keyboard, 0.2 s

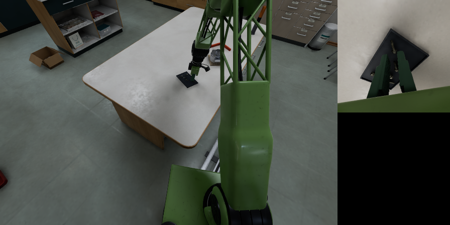R 170 705 784, -6 100 1, -19 0 -98, 16. Base. Head 10 55. Camera 725, 0 82 57, 100 0 0

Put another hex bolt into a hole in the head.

> a1 f4 s1 q1 l1
